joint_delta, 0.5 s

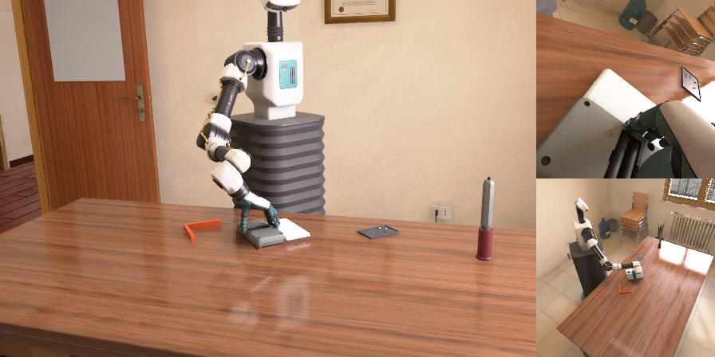R joints 17 36 71 73 -92 -90, 407 -393 36, 0 2 -100, 18 98 2, 87, tips 15 -3 124, 21 100 126, 4 99 126, -13 100 122, -27 95 107. Torso joints 405. Base. Camera 1885 -1351 653, -80 54 -25, 57 82 -4

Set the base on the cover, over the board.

R496504505506500502483t500500500i500499500m499500500r500501500l500501499 B500500500
